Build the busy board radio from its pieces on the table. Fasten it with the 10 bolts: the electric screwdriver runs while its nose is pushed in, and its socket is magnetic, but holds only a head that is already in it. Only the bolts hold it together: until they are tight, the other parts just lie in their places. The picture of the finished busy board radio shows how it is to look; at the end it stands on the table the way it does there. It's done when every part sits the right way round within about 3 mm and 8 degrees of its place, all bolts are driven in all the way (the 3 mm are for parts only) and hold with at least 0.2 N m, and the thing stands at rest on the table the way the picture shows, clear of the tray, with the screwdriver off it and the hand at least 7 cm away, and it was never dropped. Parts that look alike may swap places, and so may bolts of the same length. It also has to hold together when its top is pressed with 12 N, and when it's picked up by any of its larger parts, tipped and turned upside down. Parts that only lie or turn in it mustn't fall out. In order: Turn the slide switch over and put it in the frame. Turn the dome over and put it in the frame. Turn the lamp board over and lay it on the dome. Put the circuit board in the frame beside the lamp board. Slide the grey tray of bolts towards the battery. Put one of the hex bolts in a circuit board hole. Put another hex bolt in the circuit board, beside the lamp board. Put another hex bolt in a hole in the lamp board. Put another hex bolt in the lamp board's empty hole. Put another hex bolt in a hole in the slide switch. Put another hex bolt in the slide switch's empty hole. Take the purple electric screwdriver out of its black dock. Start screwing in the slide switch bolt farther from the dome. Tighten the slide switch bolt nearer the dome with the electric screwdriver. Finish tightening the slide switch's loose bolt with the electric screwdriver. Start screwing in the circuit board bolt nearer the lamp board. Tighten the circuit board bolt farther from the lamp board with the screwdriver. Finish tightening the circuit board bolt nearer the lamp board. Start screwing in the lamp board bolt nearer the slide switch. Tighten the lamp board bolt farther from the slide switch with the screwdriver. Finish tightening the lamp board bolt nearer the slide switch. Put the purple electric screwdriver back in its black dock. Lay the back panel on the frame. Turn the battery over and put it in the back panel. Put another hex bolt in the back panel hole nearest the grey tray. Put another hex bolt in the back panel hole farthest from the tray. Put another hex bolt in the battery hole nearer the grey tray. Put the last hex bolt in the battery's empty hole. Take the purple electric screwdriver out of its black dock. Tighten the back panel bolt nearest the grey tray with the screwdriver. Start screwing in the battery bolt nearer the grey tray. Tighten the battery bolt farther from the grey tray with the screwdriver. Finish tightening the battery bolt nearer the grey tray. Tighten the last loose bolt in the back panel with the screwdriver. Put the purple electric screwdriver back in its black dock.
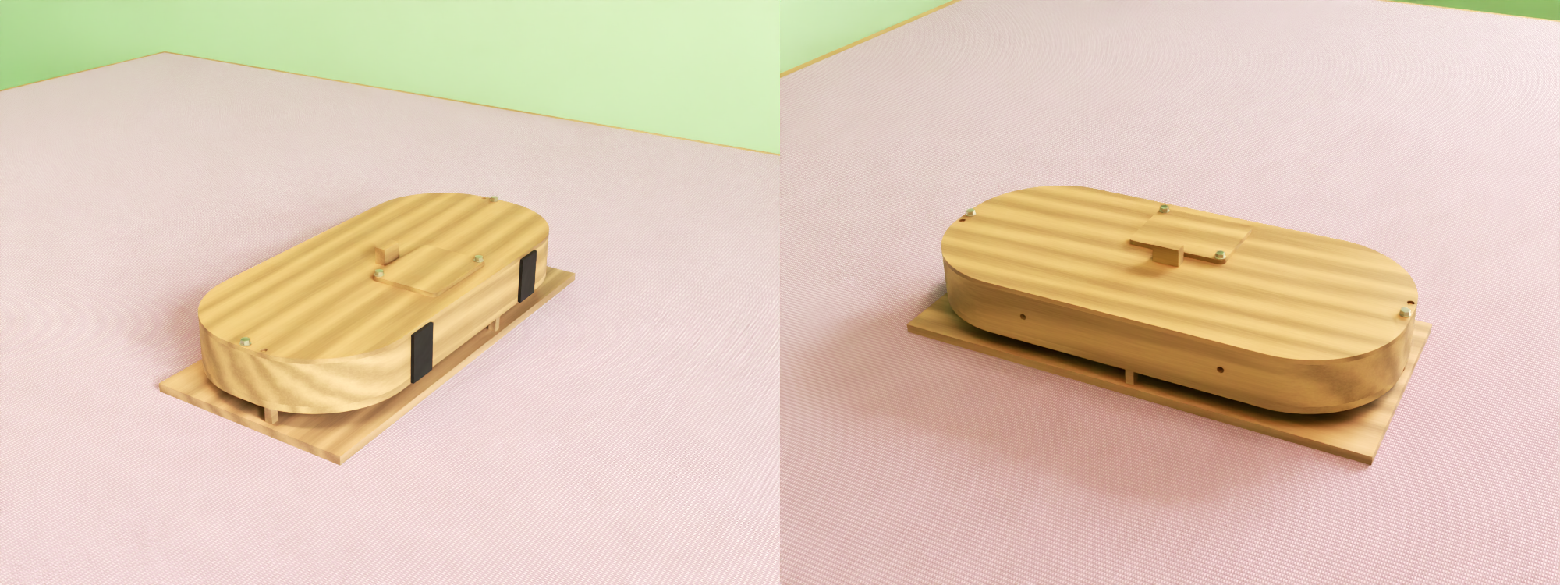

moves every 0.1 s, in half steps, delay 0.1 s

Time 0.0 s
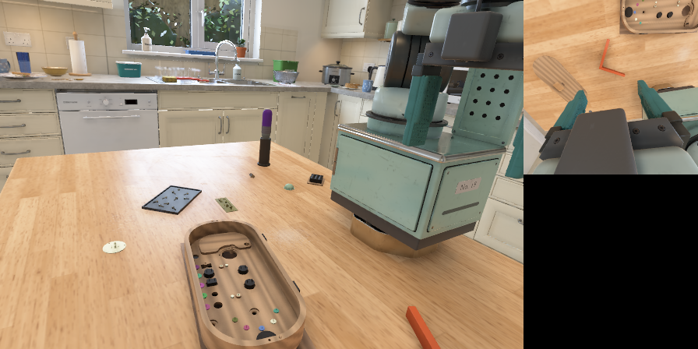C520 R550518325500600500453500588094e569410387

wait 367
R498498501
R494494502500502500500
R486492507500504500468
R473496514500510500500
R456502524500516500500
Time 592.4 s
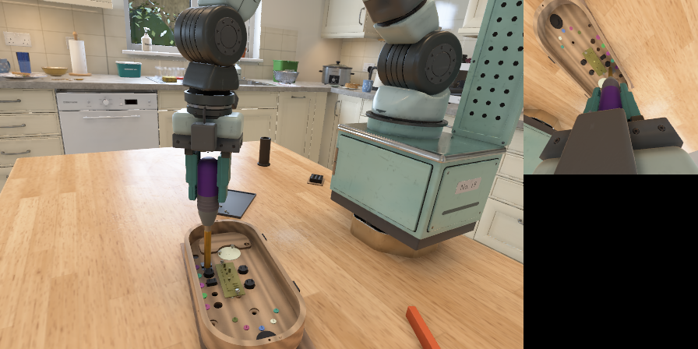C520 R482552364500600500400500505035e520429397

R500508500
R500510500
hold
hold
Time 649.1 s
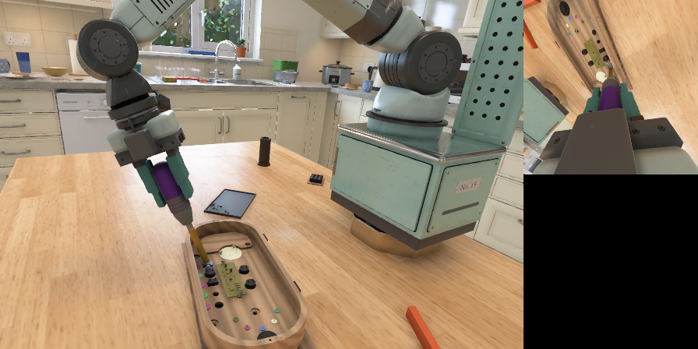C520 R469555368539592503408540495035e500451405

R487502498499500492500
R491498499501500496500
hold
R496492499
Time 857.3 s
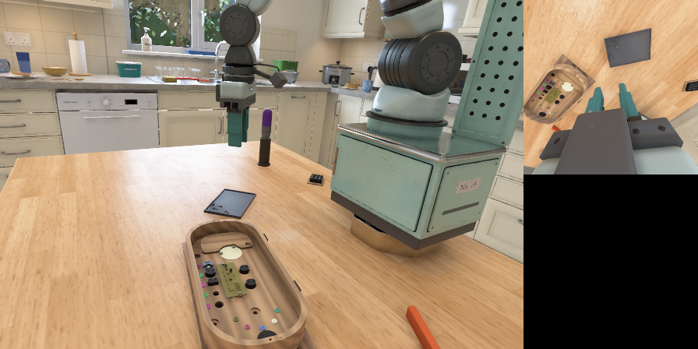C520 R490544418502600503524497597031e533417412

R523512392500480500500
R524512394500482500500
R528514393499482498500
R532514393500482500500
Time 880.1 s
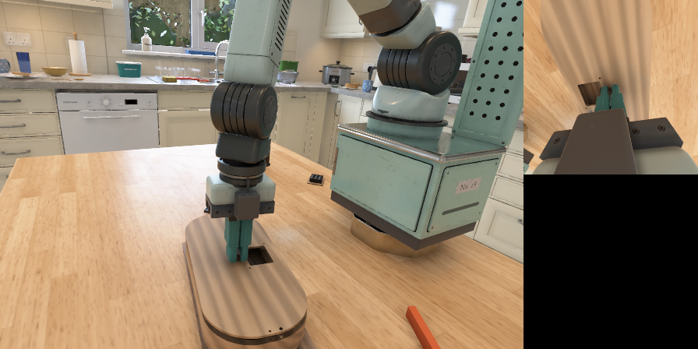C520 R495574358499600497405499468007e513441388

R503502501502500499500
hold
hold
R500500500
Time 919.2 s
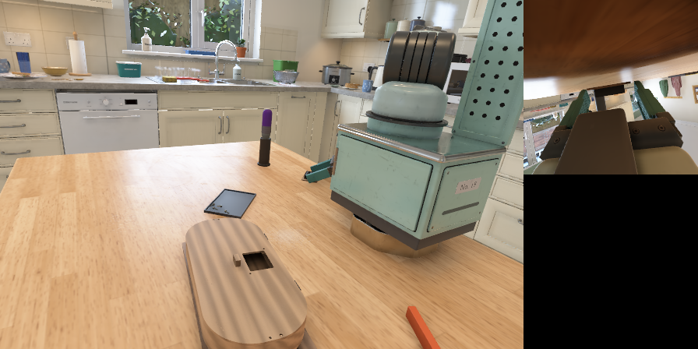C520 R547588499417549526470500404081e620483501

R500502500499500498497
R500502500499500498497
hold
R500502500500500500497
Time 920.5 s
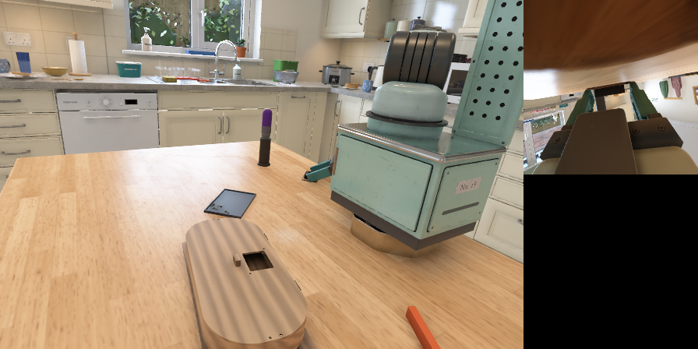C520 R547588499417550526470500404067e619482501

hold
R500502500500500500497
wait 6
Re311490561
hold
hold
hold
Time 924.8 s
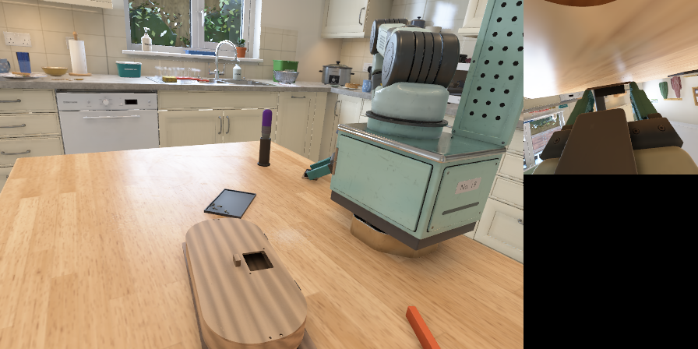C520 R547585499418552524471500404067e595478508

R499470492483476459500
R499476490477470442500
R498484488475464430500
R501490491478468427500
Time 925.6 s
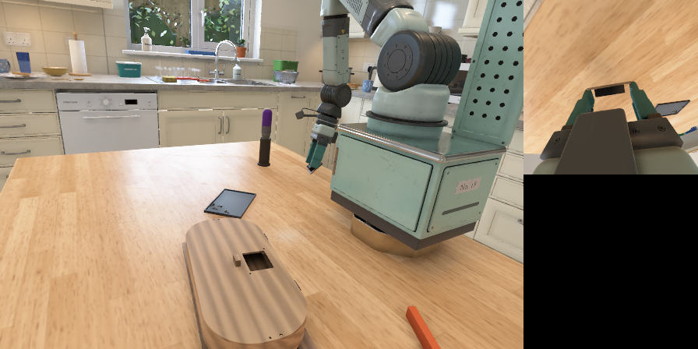C520 R547578495483597484502484401067e549443489

R505500502504480427500e321552390
R504502505509480423500e325580378
R504502505515480418500e331614359
R503502508523482415500
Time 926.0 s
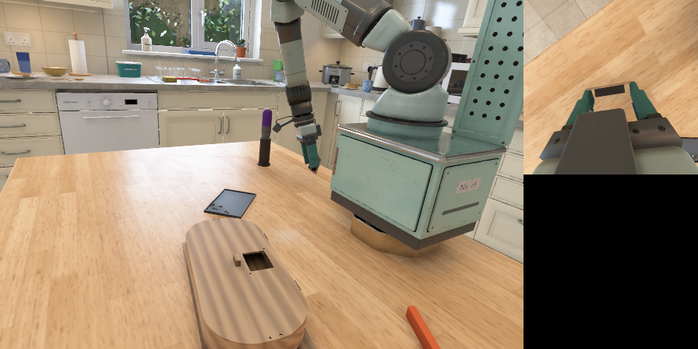C520 R548578496536593488508484402067e515451468

R500504511526484423500
R497510510525486434500
R498516507522490450500
R499520504516494467500
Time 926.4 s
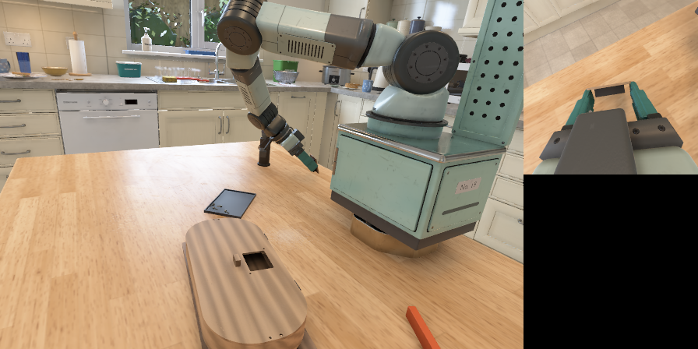C520 R547580498576564507513496401067e490482438

R501518502508496482500
R500516500
R500512500
hold
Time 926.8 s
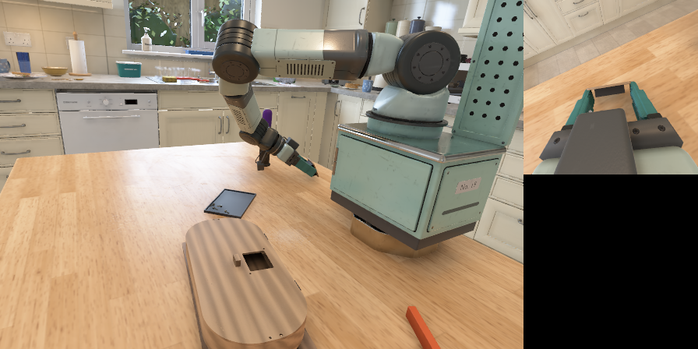C520 R547583498583554513515500401067e488497430

hold
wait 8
R500500500500500500490
R500502500500500500490
R500506500500500500490
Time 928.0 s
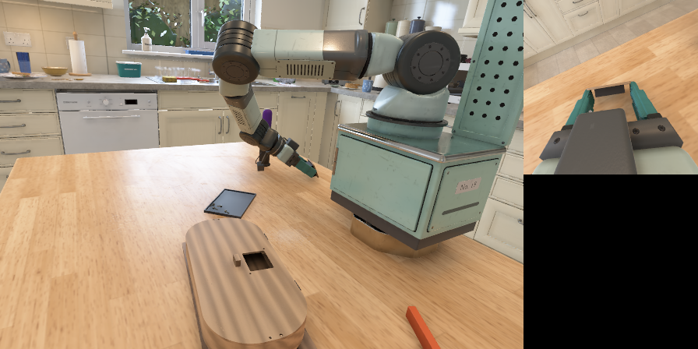C520 R547584498583554513515500401066e488497431

R500510500
R500512500
R500510500
R502508499500500500514
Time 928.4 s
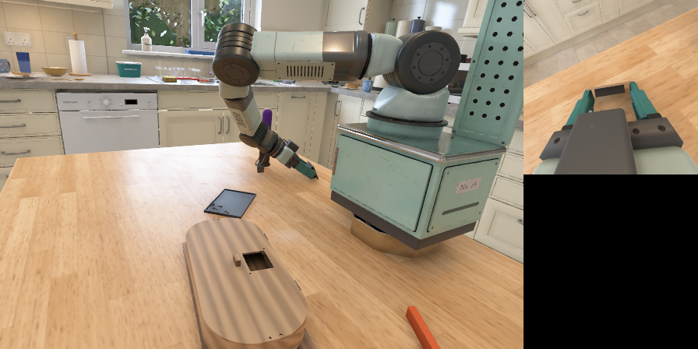C520 R547585498583554513515500401066e488499431

R502504499500500500504
R501502502500500500504
hold
R500500500
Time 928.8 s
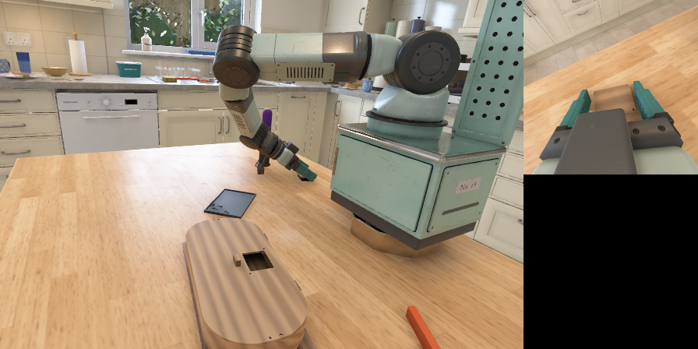C520 R547586498583554513515500401080e488500431

hold
hold
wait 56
R500494500
R502484499
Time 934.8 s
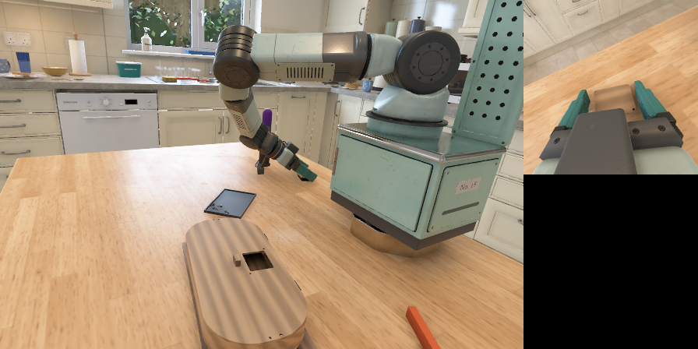C520 R547586498583554513515500401084e488500431

R500472500497502503500
R498462501492504507500
R497458499487508517503
R496456495478512529500e522384562
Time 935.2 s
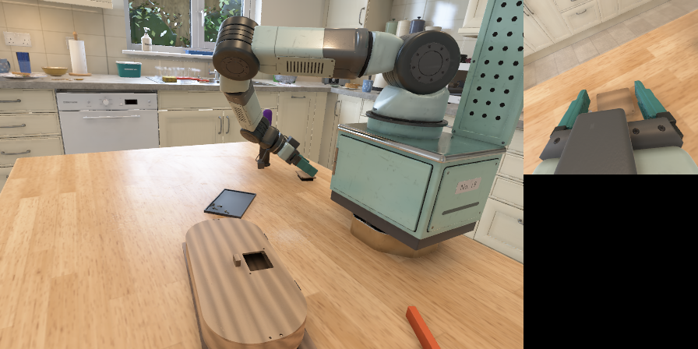C520 R547581498582557510514498401084e488494432

R493466492474512545496
R490476491473512561500
R487484492481510571500
R482486498491508577500
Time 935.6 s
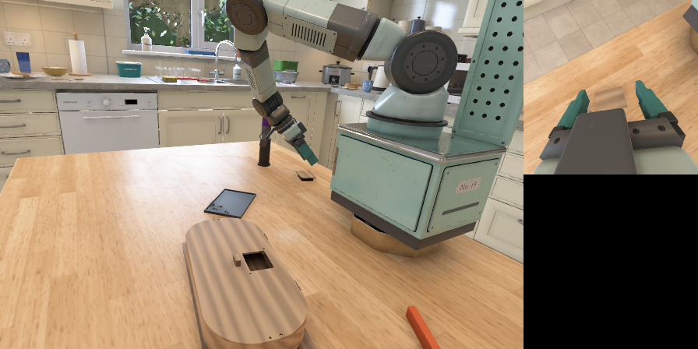C520 R546574497561579493509484402083e497467448

R482492502503504573500
R484500503514502563500
R489508504517500549500
R493514505513500531500
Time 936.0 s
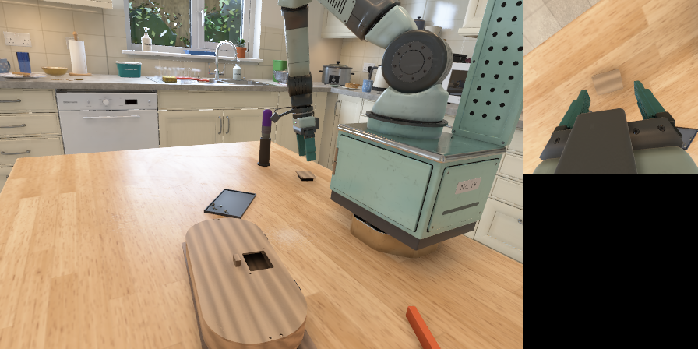C520 R543573497515599492513490401082e525441469

R495518504509500518500
R498518501
R500512500
hold
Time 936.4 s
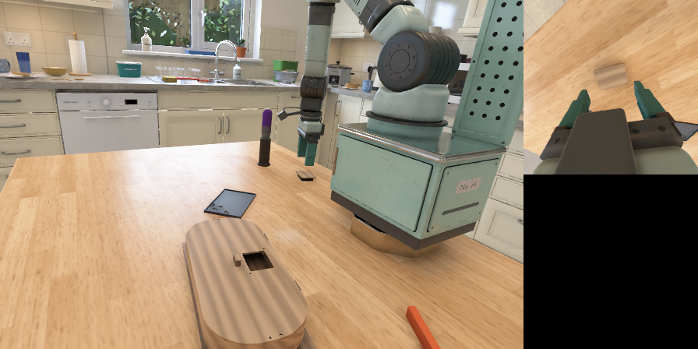C520 R542576498500600500514500401082e543437481

hold
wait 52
R500502500
R502508499500498500500
R504516499500496500500
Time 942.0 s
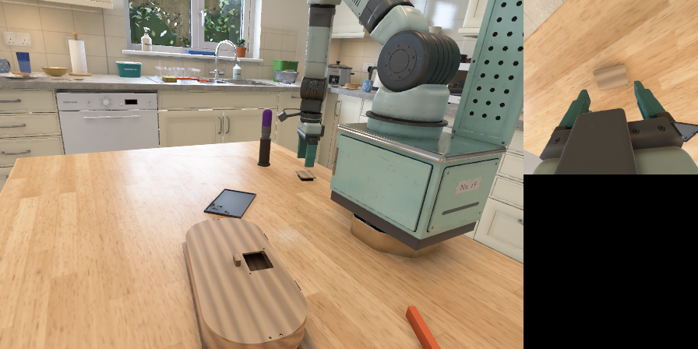C520 R542577498500600500514500401082e544438482

R508526497500494500500
R509534497500494500500
R508536499500494500500
R506532500
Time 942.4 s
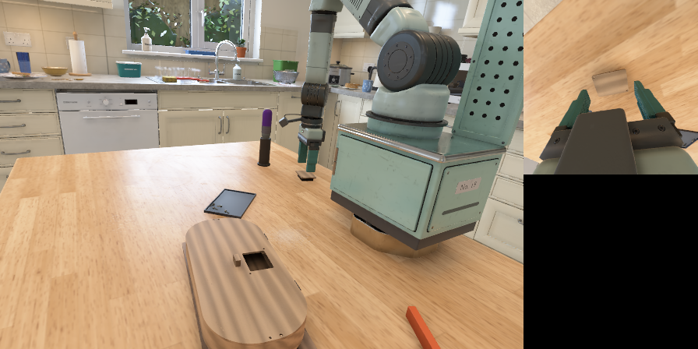C520 R543582497500600500517500402082e546442487

R502520499
R499510498
R500504500
hold
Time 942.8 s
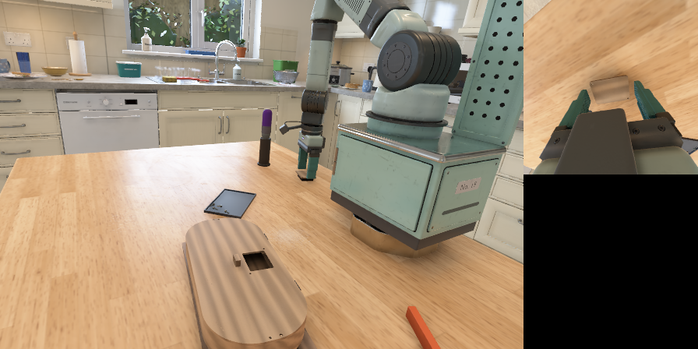C520 R544586497500600500519500402082e548446491

hold
R500500500
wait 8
R500502500
R498504501
R496506501
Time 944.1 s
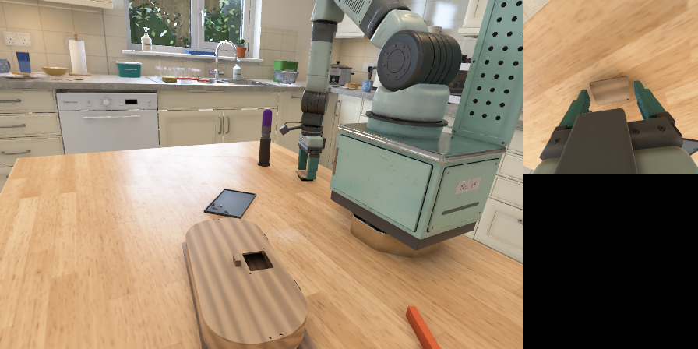C520 R544587497500600500519500402082e549447491

hold
hold
R500500500500500500496
hold
hold
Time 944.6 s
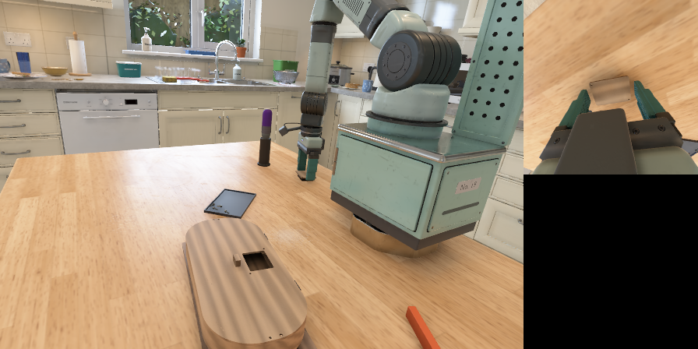C520 R543587497500600500519500402082e548447492

R500500500500500500496
hold
R500500500500500500496
hold
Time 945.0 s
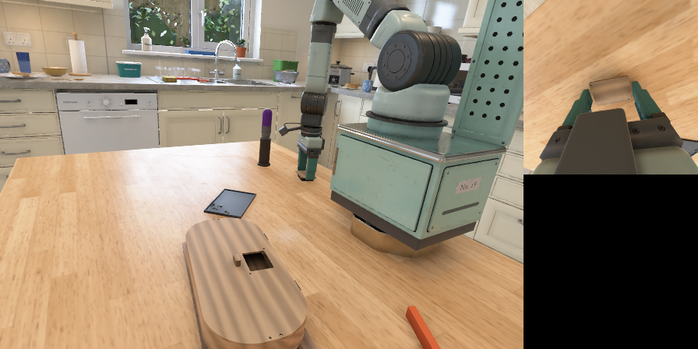C520 R543587497500600500519500402070e548447492

R500500500500500500496
hold
R500500500500500500496
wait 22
R500494500
R500486500
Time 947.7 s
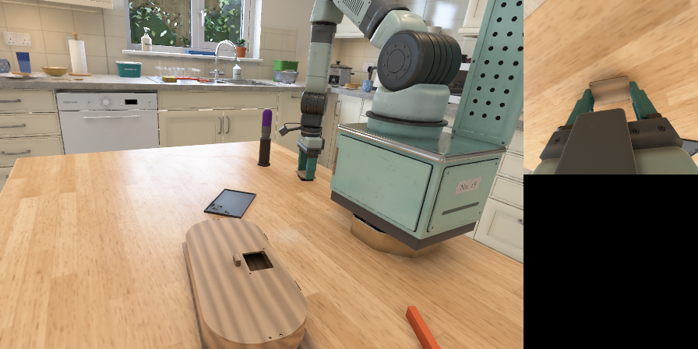C520 R543587497500600500519500402067e548447492

R493476498
R483466495502500499500
R466460487503498501500
R446458481503498503500
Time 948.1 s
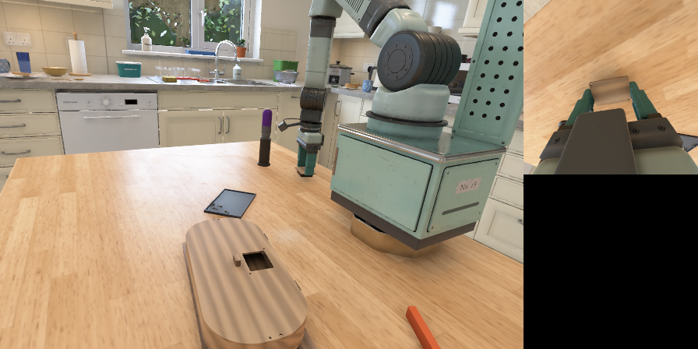C520 R542583497500600500519500402067e546443487

R426464471504498505500
R411472459506498504500
R406480451506498504500
R404484445506498506500
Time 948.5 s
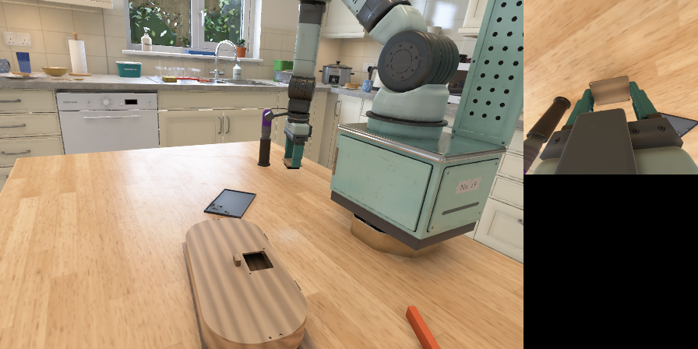C520 R528575491497600503520504402067e536437476

R406484438505498507500
R412484432502496506500
R416482424502496506500
R424484419502498506500
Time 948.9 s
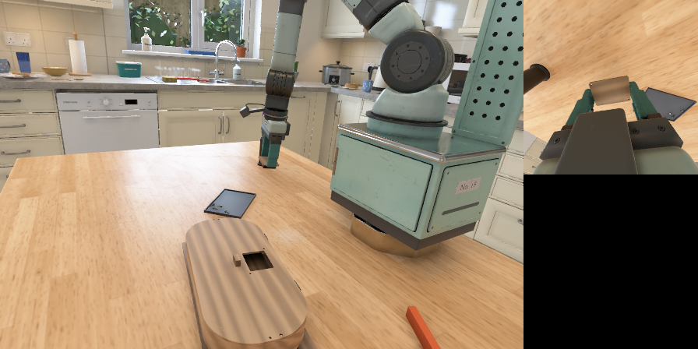C520 R509572479493600506522508403067e525434461

R431482414502498506500
R437484412500498506500
R442486408499498504500
R449488404499498504500
